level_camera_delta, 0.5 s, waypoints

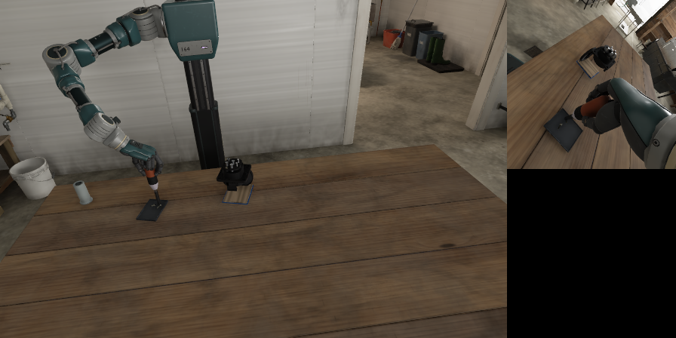R -403 598 907, 0 100 0, 99 0 14, 26, tips 15 26 124, 23 66 125, 6 66 126, -10 43 56, -22 42 51. Base. Camera 761, -3 56 83, 100 6 0

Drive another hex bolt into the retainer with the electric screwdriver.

R502502499500500500485t502531489i498484494m500486494r500499500l501499500
